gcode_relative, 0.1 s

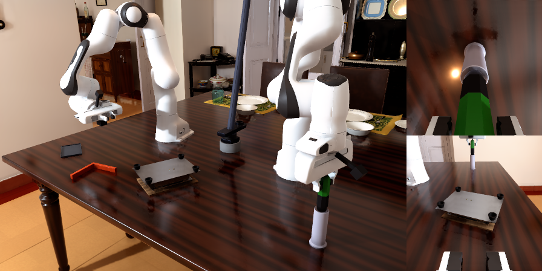R 416 -356 207, 3 99 -10, 100 -3 0, 20. L 434 599 194, 0 3 -100, 96 -27 -1, 38. Camera 1250 854 632, -73 -59 -35, -63 78 -2

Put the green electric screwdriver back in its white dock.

T2 G91 G1 X0.0 Y0.0 Z0.0 A0.0 B0.0 C0.0 S50.1
